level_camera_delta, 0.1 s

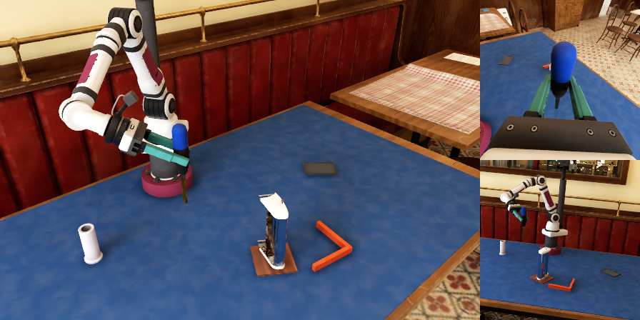R -128 480 801, 90 44 2, 2 2 -100, 34. Camera 804, 0 52 85, 100 0 0

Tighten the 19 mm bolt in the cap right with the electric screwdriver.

R554489499500494500466
